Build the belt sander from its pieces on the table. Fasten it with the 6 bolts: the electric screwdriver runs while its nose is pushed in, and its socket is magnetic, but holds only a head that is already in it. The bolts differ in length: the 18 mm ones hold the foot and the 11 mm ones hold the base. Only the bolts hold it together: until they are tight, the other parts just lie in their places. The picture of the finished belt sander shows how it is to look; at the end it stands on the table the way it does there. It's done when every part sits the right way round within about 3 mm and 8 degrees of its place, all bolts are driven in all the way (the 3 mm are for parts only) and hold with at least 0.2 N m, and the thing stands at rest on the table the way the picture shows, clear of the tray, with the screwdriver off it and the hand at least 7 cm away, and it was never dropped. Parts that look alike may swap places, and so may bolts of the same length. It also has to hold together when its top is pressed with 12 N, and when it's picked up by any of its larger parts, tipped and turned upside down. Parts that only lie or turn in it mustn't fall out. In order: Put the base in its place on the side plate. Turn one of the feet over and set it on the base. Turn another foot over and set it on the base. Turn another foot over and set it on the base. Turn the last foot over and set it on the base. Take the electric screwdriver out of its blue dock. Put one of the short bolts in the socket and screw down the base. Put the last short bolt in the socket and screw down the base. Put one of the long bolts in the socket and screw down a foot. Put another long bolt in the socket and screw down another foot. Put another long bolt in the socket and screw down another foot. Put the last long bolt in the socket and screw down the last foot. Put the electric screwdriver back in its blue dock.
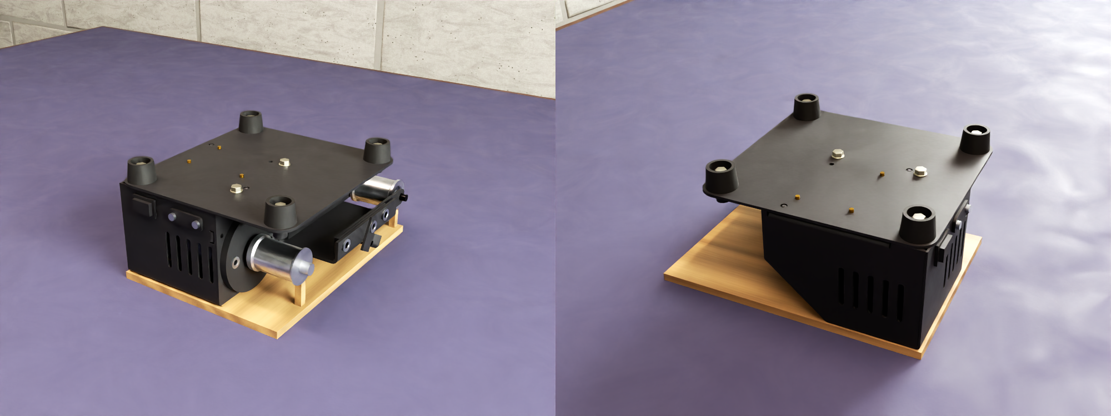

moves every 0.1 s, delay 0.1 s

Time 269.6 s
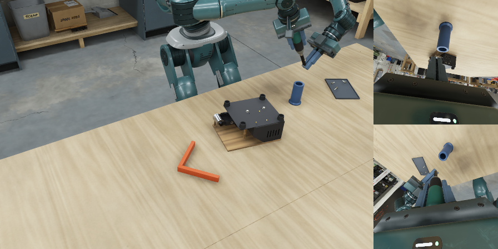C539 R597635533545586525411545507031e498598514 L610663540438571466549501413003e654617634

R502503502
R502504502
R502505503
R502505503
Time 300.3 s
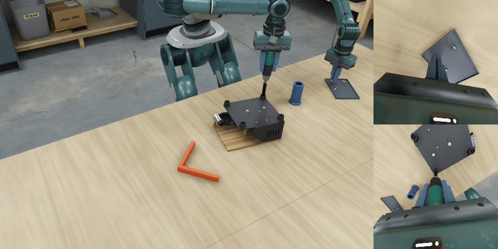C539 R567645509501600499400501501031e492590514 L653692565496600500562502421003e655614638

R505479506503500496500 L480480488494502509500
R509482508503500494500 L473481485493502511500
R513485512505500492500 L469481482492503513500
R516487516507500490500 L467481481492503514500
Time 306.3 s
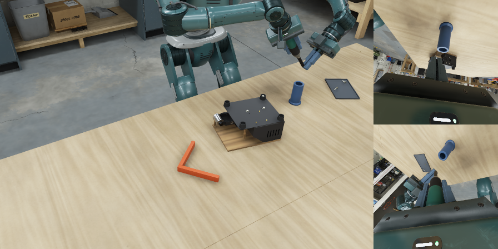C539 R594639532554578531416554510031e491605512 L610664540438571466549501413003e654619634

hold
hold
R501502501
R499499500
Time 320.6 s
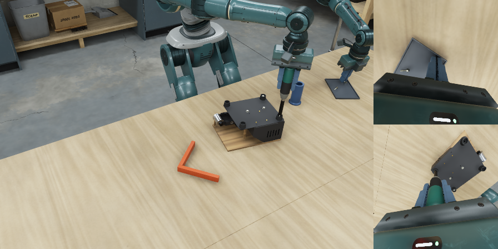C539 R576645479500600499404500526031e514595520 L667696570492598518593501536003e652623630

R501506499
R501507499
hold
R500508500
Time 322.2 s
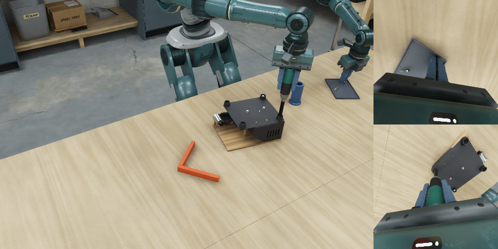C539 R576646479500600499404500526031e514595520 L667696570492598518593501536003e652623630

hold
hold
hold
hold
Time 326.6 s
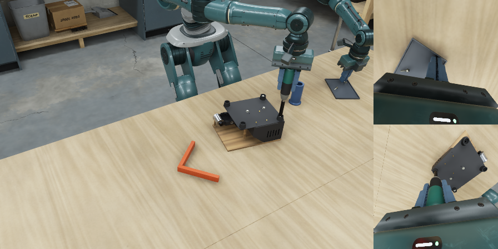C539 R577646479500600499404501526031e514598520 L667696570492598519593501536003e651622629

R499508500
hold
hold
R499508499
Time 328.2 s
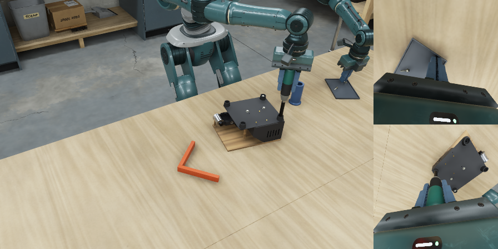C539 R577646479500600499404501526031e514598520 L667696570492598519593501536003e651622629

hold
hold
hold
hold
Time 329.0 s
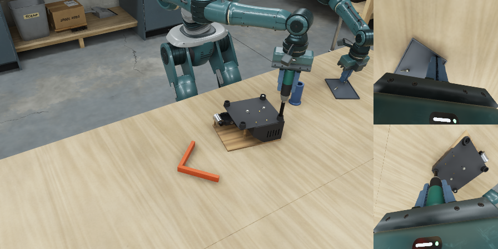C539 R577647479500600499404501526031e514598520 L667696570492598519593501536003e651622629

hold
hold
R499507500
hold
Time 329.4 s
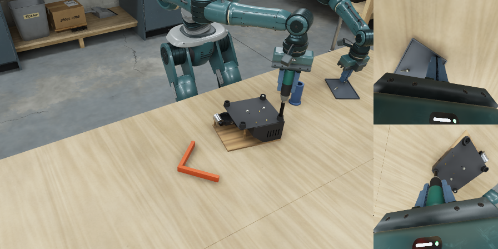C539 R577647479501600499404501526031e514598519 L667696570492598519593501536003e651622629

R499507500
R499508500
hold
hold
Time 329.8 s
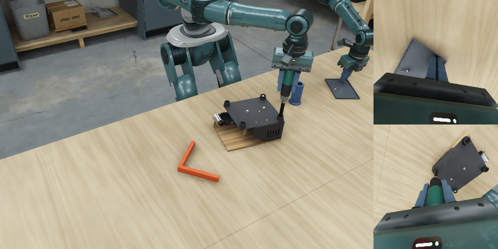C539 R577647479500600499404501526031e514598519 L667696570492598519593501536003e651622629

hold
R499508500
hold
hold
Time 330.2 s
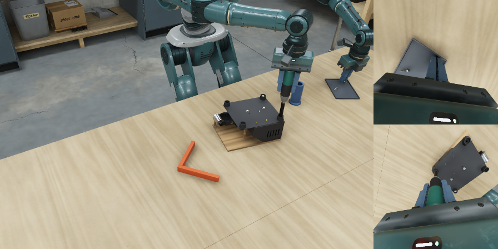C539 R577647479500600499404501526031e514599519 L667696570492598519593501536003e651622629

R499508500
hold
hold
R499508500
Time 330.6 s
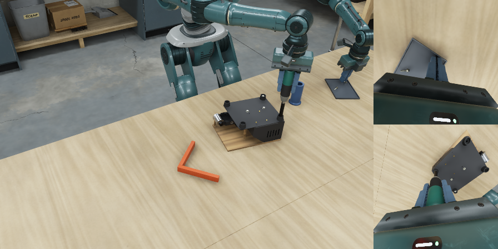C539 R577647479500600499403501525031e514599519 L667696570492598519593501536003e651622629

hold
hold
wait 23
R499507500 L500500500
R499505500 L500498500
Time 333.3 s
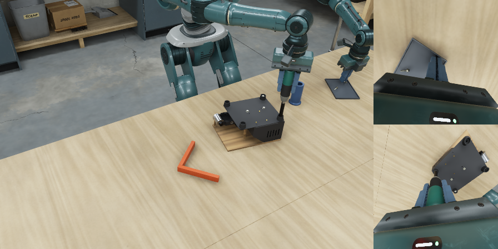C539 R577647479500600499404501526031e514599520 L667696570492598519593501536003e651622629

R499501500 L500494500500498500500
R499495500 L498490498500495500500
R499490501 L496488497500489499500
R500484503501500500500 L493487496500482498500
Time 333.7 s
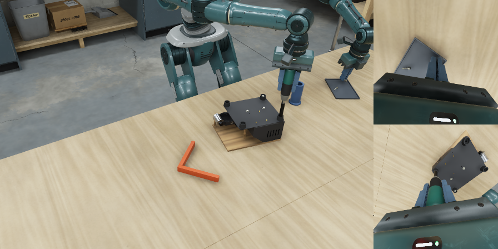C539 R577646479500600499404500526031e514598520 L666693569491598518590501544003e652621630

R501479507501500498500 L490487495500475498500
R503483511502500497500 L487490493500468498500
R503488514503500496500 L484492492501462498500
R504491519504500494500 L483493492502459498500
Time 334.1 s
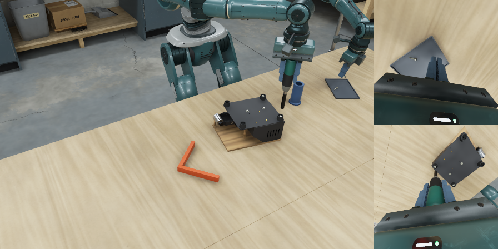C539 R578639483504600502404503526031e511595518 L660688567487598513561498579003e652620632

R504493522504500493500 L484493492502459499500e501497501
R505495522504500493500 L484492491503459500500
R506495522504500493500 L484492491503459500500
R506495522504500494500 L483493491504459500500
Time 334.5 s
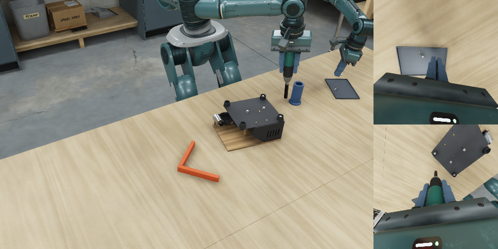C539 R580636492514599508404512527031e503596515 L653685563482598507504494600003e653620632

R506495523504500494500 L483492491505458501500
R505495523505500493500 L483492491505459502500
R505494523505500493500 L483492491505459503500e501498501
R505494522504500493500 L483492492506459503500
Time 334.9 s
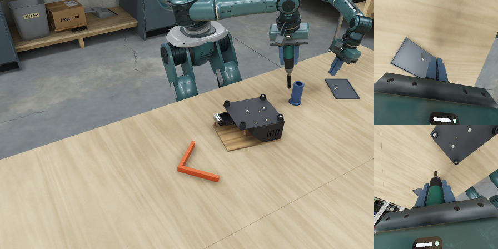C539 R582634502524596514406520528031e498598514 L645681559477597501446486583003e653620632

R506494523504500493500 L484492492507459504500
R505495523504500493500 L483493492507459504500
R505495523504499493500 L483493491508459505500
R505494522504499494500 L484492491508460506500
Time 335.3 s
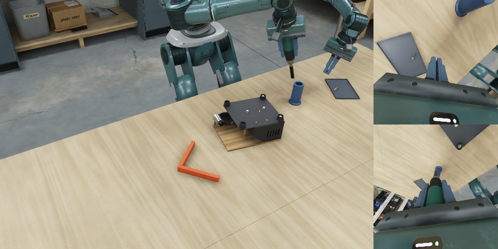C539 R584632512534592519408528529031e494601513 L638678556472596496409475534003e653620633

R506493522505500494500 L483492491509460507500e500497499
R506493522505500493500 L483491491510460507500
R505494521504500493500 L483491491510460507500
R505495520504500494500 L484492492510461508500
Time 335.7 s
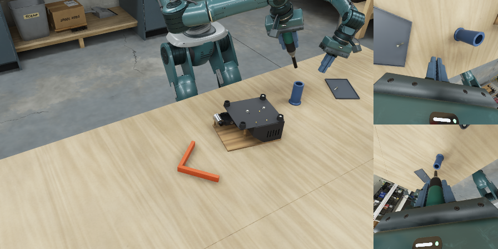C539 R587629521543587525411535531031e491603512 L630674552467594491410466474003e653619632

R505496518503500495500 L485492492511461509500
R506499516503500495500 L484491491512461510500
R506503512502500496500 L483491491512461510500e500497498
R506505508 L484492492512462510500
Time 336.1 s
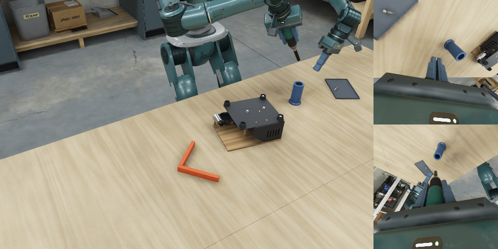C539 R589629528549583528414540532031e491606512 L623670548461591485446464424003e652619631

R506506506 L484492492513462511500
R504506505 L484492491513462512500
R503505503 L484491491514463513500
R502503501 L484491492514464513500
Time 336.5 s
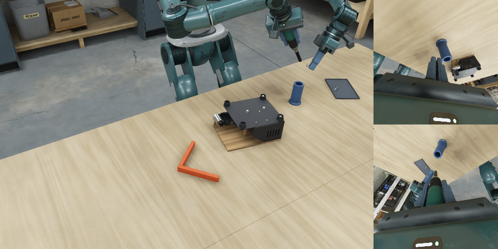C539 R591631530549582528414540532031e492607513 L616666544455587480501478403003e652619630

R501502500 L485492493513468512500e501496498
L487493494511474510500
R500499500 L491494495508479508500
L494496496505486505500
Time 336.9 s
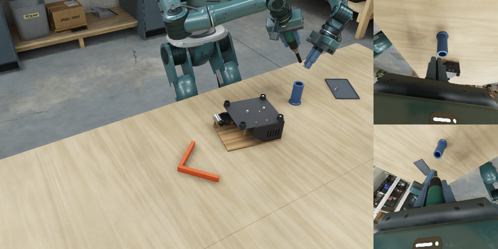C539 R592632530549582528414540532031e492608513 L611663541452584474542497410003e652618630

L497499499503492503500
hold
L500500500
hold
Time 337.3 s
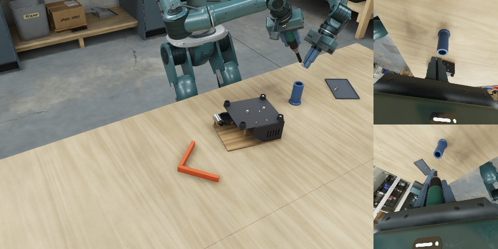C539 R592632530549582528414540532031e493607513 L610663540451583473549501413003e652618630

L500500500501500500500
hold
L500500500
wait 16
R501501501501500499500
R502505502502500497500
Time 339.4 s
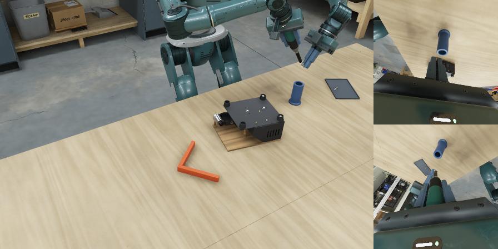C539 R592632530549582528414540532031e492608513 L610663540451583474549501413003e652618629

R503508503502500496500
R503507503502500497500
R503505503501500498500
R503503502
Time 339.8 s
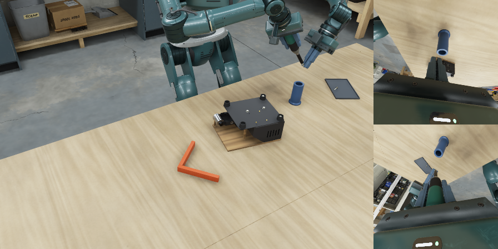C539 R593635532553579531416543534031e491611513 L610663540451583474549501413003e652618629

R502502502 L500499500
R500502502
R498502501
R499503499
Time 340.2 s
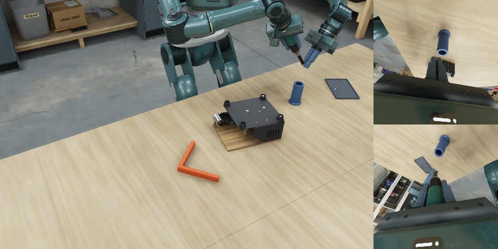C539 R594636532553579531416543534031e491612513 L610663540451584474549501413003e652618629

R501502498
R503501500
R503500502
R502500503
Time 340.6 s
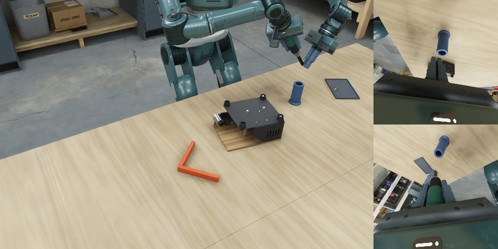C539 R594637532553579531416543534031e492612513 L610663540452584474549502413003e652618629

R500501502
R499503501
R500503501
R501503501
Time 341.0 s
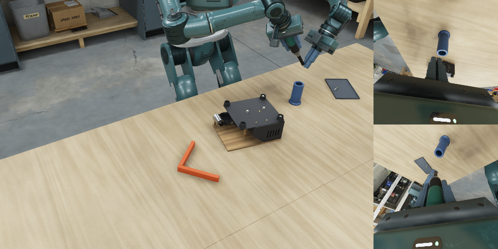C539 R594637532554579530417544534031e491612513 L610663541452584475549502413003e652618629

R502503502
R503504502
R503505503
R503505503
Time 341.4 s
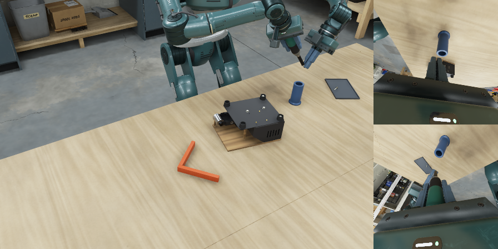C539 R594637532553579531416543534031e492612513 L611663541452584475549502413003e652618629

hold
hold
R501501502
hold
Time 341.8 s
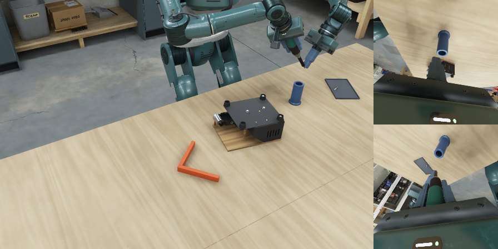C539 R595638532553579530416543534031e493613513 L610663541452584475549502413000e652618629

R500499501
R498496500
R498495499501500499500
R498496499
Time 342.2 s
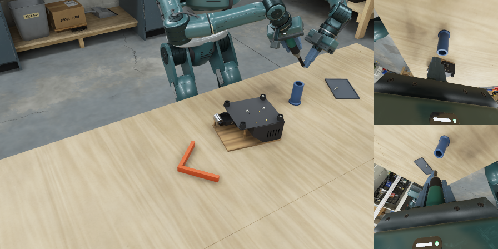C539 R594638532553579530416543534031e492612513 L610662540451583474549501413000e652618629

R499497500
hold
hold
hold
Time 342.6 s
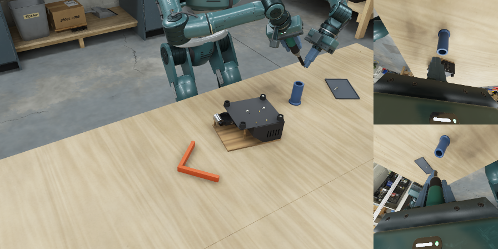C539 R594637532554579530417544534031e492612513 L610663540451583474549501413000e652618629

L500501500500500500516
hold
hold
hold
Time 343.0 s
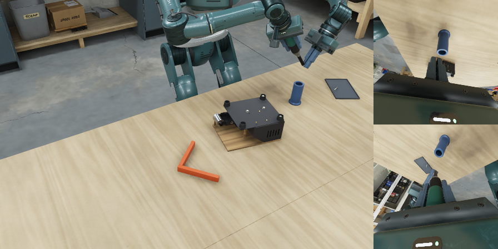C539 R594637532554579531417543534031e492612513 L610663540451583474549501413012e652618629

hold
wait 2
R499498499
R497496498
R495493497
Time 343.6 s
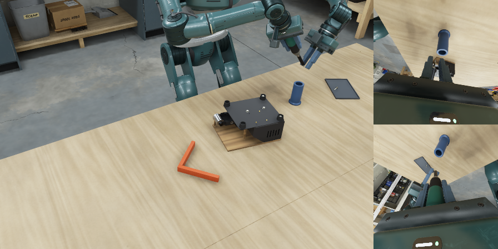C539 R594637532554579531417543534031e491612513 L610663540451583474549501413016e652618629

R495492497
R495491497
R495492497
R497494498
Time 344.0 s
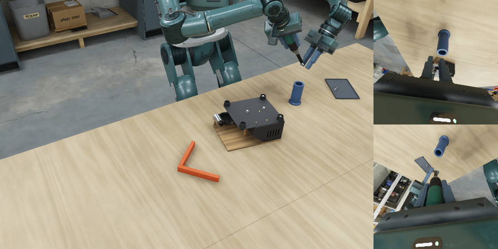C539 R591633531554579531417543534031e490611513 L610663540451583474549501413016e652618629

R498496499
hold
hold
R500499500
hold
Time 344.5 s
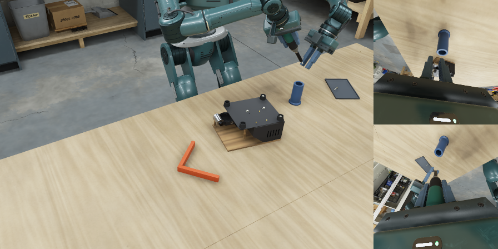C539 R591632530554579531417543534031e489610513 L610663540451583474549501413016e652618629

hold
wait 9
R499499500 L500500500499501500500
R496497498499500501500 L502501500498503498500
R491494495498500503500 L504503501497507496500
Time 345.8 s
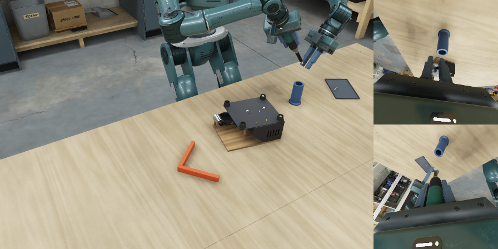C539 R590632530553579531416543534031e489610512 L610663540452584474547500412016e652618629

R485491491497500505500 L507504503495513494500
R478490487496500507500 L510506504493518491500
R470489482495500509500 L515507505490524488500
R463489479494500510500e482480498 L518509505489530486500
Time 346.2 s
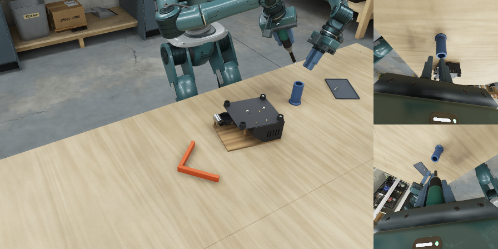C539 R581628525544586526412536531031e485605512 L615666542456587477521485403016e652619630

R459490477493500511500 L519510506489533485500
R457493477493500512500 L518510506489534485500
R456499475493500513500 L520511507490535486500
R456502475493499513500 L520510507491535487500
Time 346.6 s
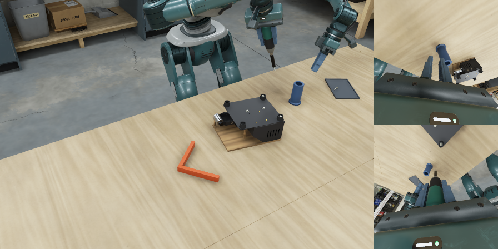C539 R563626515529594516407523528031e476598512 L623670545465592482468471410016e652618630

R456505474493500512500 L520510507491536487500
R456509475492500512500 L520510506492536487500
R459514477493500512500 L520510506493536487500
R465517480494500510500 L520509506494537488500
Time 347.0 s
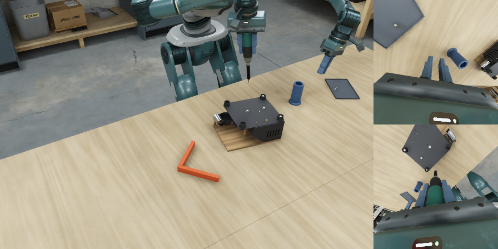C539 R544630504511599506404509526031e467597513 L632674548475596487422472444016e652618630

R473518485495500508500 L520509507495537489500e502496499
R480515489496500507500e490502502 L520509507496538489500
R488511494 L520509507497538489500
R495506497499500502500 L520509506498538490500
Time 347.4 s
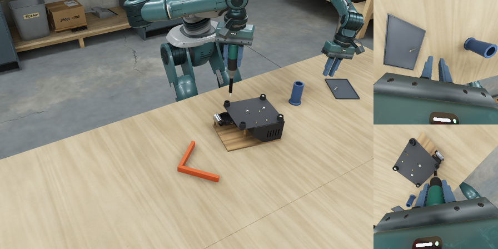C539 R535637499502600500403501526031e462598514 L641678551485599492401485498016e653617630

R498504499 L519511507499538491500
L519509507500537492500
L518510507500535492500
L516511505501532493500
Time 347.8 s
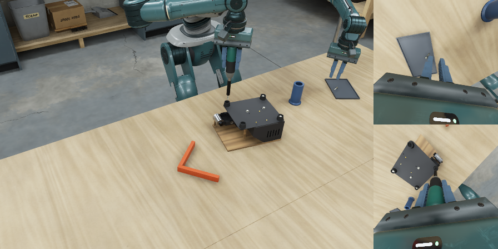C539 R535638499500600500403500526031e462598514 L649683554495600497414497550016e652617629

L514511504501526494500
L510509503501520496500
L507507502501512498500
L503505500500506499500
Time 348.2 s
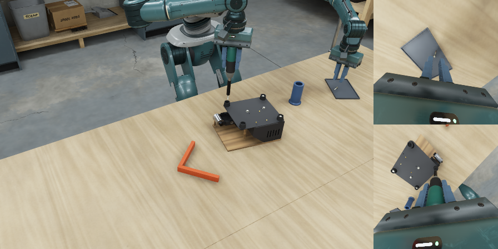C539 R535638499500600500403500526031e462598514 L654687555500600500433501574016e652618628

L501503500500502499500
hold
hold
hold
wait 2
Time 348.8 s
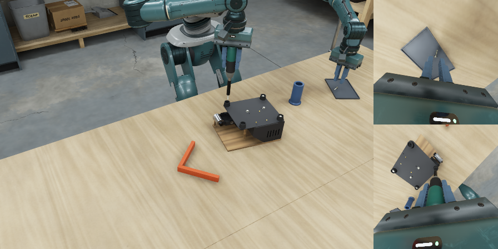C539 R535638499500600500403500526031e462598514 L654688555501600500434501575016e652618628

hold
hold
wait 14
R500500500
R500501500
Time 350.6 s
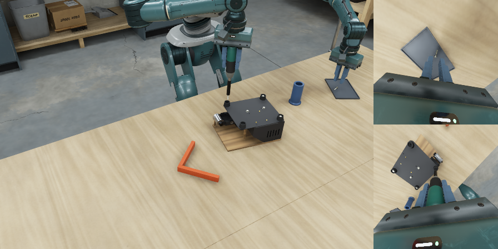C539 R535638499500600500403500526031e462599514 L654688555501600499434501575016e652618628

R499503499499500500500
R499504499
R499505499
R500505499
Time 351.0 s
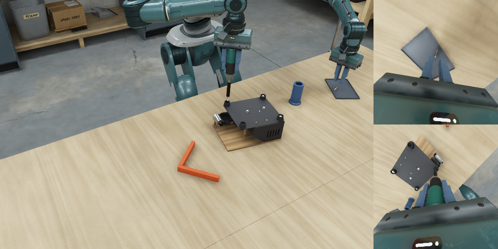C539 R535640499500600499403501526031e462599514 L654688555501600499434501575016e652618628

R500504500
hold
R500500500
hold
hold
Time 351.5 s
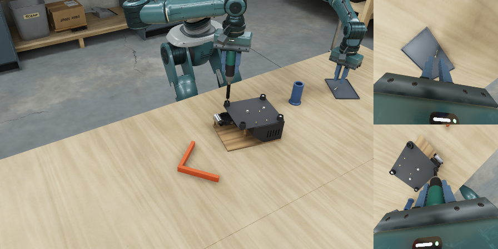C539 R535641498500600499403501526031e462600514 L654688555501600500434501575016e652618628

hold
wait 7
R500500500
R500503500
R499505500
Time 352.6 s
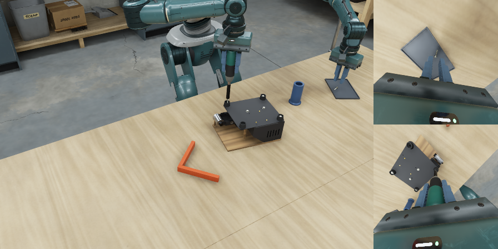C539 R535641498500600499403501526031e462600514 L654688555501600499434501575016e652618628

R500506501
R500507501
R500507501
hold
